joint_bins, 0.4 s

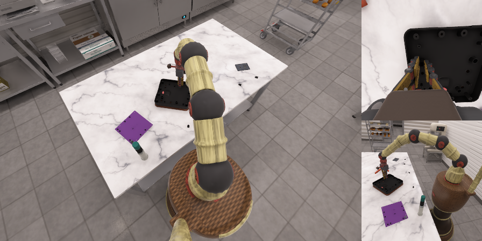R joints 30 56 20 55 0 48 108, 687 -371 52, 0 1 -100, -67 74 1, 14. Torso joints 269. Base. Camera 31 146 983, 38 -30 -88, -62 -78 0

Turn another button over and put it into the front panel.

128 126 129 130 128 126 128 17 128 128 128 128
